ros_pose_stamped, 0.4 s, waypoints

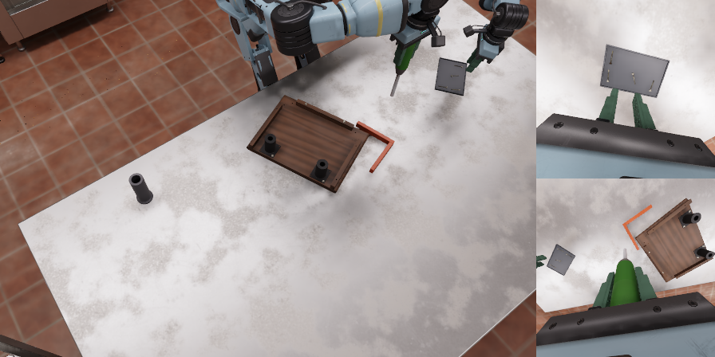R 501 -22 1075, -1 0 -100, 1 -100 0, 33. L 521 336 848, -11 -9 -99, -63 78 0, 26. Base. Camera 998 -805 1961, -39 28 -88, 57 82 1
right_pose: {position: {x: 0.5009, y: -0.0224, z: 1.0751}, orientation: {x: -1.000, y: -0.003, z: 0.006, w: 0.001}}
right_gripper: {position: 0.0330}
left_pose: {position: {x: 0.5206, y: 0.3360, z: 0.8480}, orientation: {x: 0.333, y: -0.940, z: 0.022, w: 0.069}}
left_gripper: {position: 0.0263}
base: {forward: 0.0000, left: 0.0000, turn_left: 0.000}

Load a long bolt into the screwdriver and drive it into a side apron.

right_pose: {position: {x: 0.5018, y: -0.0150, z: 1.0759}, orientation: {x: -1.000, y: -0.005, z: 0.006, w: 0.002}}
right_gripper: {position: 0.0000}
left_pose: {position: {x: 0.5201, y: 0.3354, z: 0.8489}, orientation: {x: 0.334, y: -0.940, z: 0.022, w: 0.068}}
base: {forward: 0.0000, left: -0.0001, turn_left: 0.000}
